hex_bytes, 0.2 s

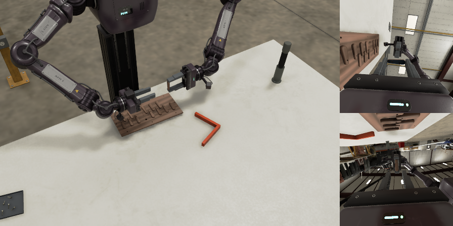R -84 998 1035, 86 3 50, -50 0 86, 32. L 2 999 1086, -86 4 -50, -2 -100 -5, 50. Base. Camera 1148, 0 74 68, 100 0 0

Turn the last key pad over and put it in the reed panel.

7E57F392C8027DB7FDB558098258AB7917F8849A21800800800
